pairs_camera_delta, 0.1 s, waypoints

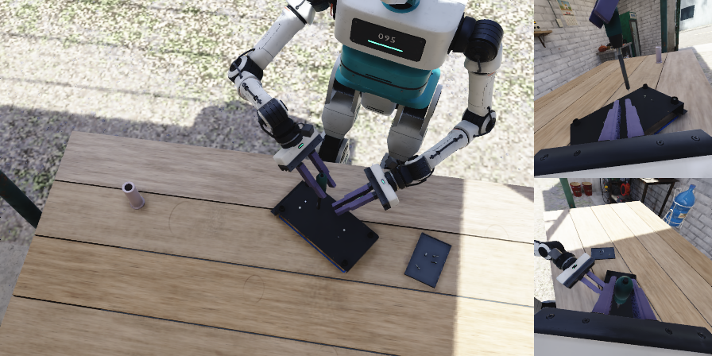R 158 28 1534, 55 74 38, -68 67 -31, 31. L 210 90 1685, -88 46 13, -33 -79 52, 12. Base. Camera 1661, -4 -45 -89

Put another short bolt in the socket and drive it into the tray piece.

R: position x=-6 y=-8 z=+7 rotation rx=+0.1 ry=+0.9 rz=+1.7 grip=-10 | L: position x=+15 y=-3 z=+1 rotation rx=-7.0 ry=+5.9 rz=+0.7 | base forward=+0 left=+0 turn_left=+0.0
